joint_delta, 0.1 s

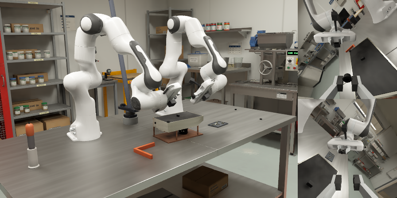R joints 20 9 2 145 109 81 -21, 445 -17 1005, 0 100 0, 70 0 71, 22. L joints -7 2 12 151 89 76 -18, 439 143 980, 0 -98 -22, -70 16 -69, 15. Camera 1541 -1150 1297, -75 64 -19, 65 76 -3

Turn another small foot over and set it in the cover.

L529527530485592534481485
